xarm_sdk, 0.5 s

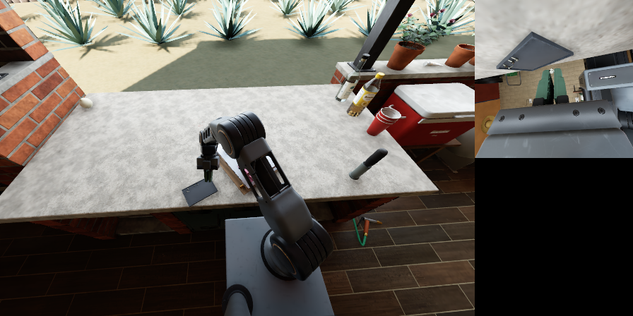R 379 271 58, -68 7 -73, -10 -99 0, 6. Base. Head -4 54. Camera 13 162 716, 59 -4 -81, -7 -100 0
arm.set_servo_cartesian([378.9, 271.3, 58.3, 179.7, 42.8, -6.1])
arm.set_gripper_position(54)
base.move(0.0, 0.0, 0.0)
head.move(-3.9, 54.0)

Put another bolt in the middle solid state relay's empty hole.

arm.set_servo_cartesian([407.8, 190.5, 72.3, 179.6, 16.7, -36.4])
arm.set_gripper_position(0)
head.move(-4.1, 54.0)
